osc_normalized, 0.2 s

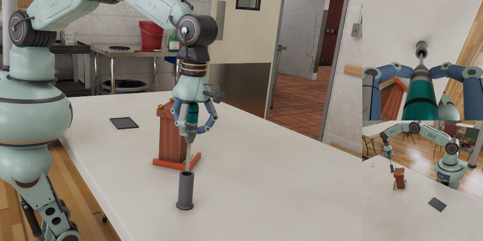R 255 -622 207, -1 1 -100, -94 35 1, 28, tips 0 -25 133, 20 9 131, -18 8 131. Base. Camera -193 -1315 494, 50 82 -29, 86 -51 6

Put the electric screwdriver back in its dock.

[0.001, 0.002, -0.167, 0.005, 0.016, 0.000, 0.81, 0.000, 0.000, 0.000, 0.000, 0.000, 0.000, 0.000, 0.000, 0.000, 0.000, 0.000, 0.000]
